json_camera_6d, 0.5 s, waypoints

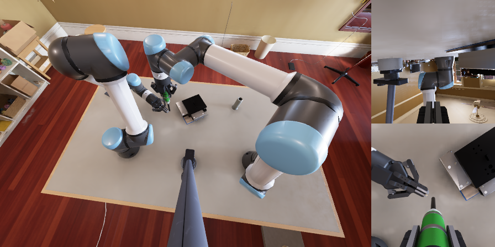R -109 -162 684, 0 39 92, 99 11 -5, 31. L -145 -97 880, 78 61 -11, 62 -74 26, 2. Camera 842, 0 -42 -91
{"right": {"position": [-0.109, -0.162, 0.684], "rotation": [0.121, -0.913, 0.391, 0.993, 0.112, -0.047], "gripper": 0.031}, "left": {"position": [-0.145, -0.097, 0.880], "rotation": [-0.075, 0.270, 0.960, 0.620, -0.741, 0.257], "gripper": 0.002}}

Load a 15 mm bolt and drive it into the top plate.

{"right": {"position": [-0.109, -0.163, 0.683], "rotation": [0.121, -0.913, 0.391, 0.993, 0.112, -0.046], "gripper": 0.000}, "left": {"position": [-0.128, -0.090, 0.872], "rotation": [-0.106, 0.344, 0.933, 0.602, -0.725, 0.335], "gripper": 0.001}}
